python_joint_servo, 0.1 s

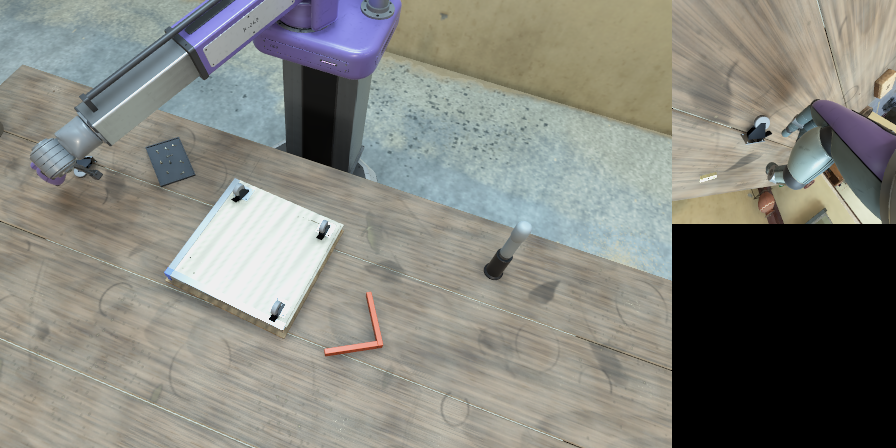R joints 26 77 232 -42 -82 -16, 569 -418 93, -82 -37 -42, 56 -45 -69, 25, tips 15 17 122, 15 78 123, 6 36 87, -9 32 78, -18 33 70. Torso joints 690. Base. Camera 1111 439 1107, -51 -14 -85, -35 94 5
arm.servo_j([0.455, 1.336, 0.232, -0.725, -1.427, -0.274])
arm.gripper.move(0.025)
arm.move_thumb(0.015, 0.017, 0.122)
arm.move_index(0.015, 0.078, 0.123)
arm.move_middle(0.006, 0.036, 0.087)
arm.move_ring(-0.009, 0.032, 0.078)
arm.move_little(-0.018, 0.033, 0.070)
torso.move(0.690)
base.move(0.000, 0.000, 0.000)

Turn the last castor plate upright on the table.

arm.servo_j([0.444, 1.323, 0.226, -0.790, -1.405, -0.123])
arm.move_middle(0.006, 0.035, 0.086)
arm.move_ring(-0.009, 0.031, 0.077)
arm.move_little(-0.018, 0.033, 0.071)
